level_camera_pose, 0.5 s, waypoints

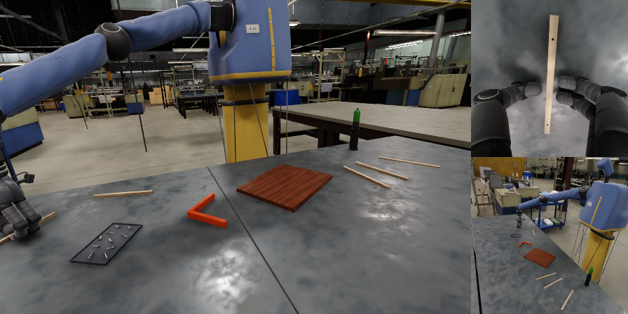R -637 372 530, 0 100 0, 95 0 -31, 23, tips 0 -23 159, 15 22 160, -15 22 160. Base. Camera 374, -2 31 95, 100 6 0
R341593382500600500595500469023t500500500i500500500m500500500 B500500500

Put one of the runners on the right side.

R341593382500600500595501469012t500505500i500493500m500493500
